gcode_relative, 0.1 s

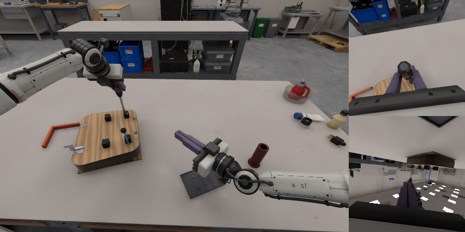R 539 -3 156, 69 72 -7, -72 69 4, 2. L 753 271 225, 61 1 -79, 0 -100 -1, 31. Base. Camera 153 2 582, 76 2 -65, 3 -100 0

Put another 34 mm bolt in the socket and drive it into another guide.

T1 G91 G1 X-13.2 Y3.0 Z0.0 A0.2 B-1.4 C2.5 S0.1
T2 G91 G1 X-0.2 Y0.6 Z-0.4 A0.0 B0.0 C0.0 S21.1
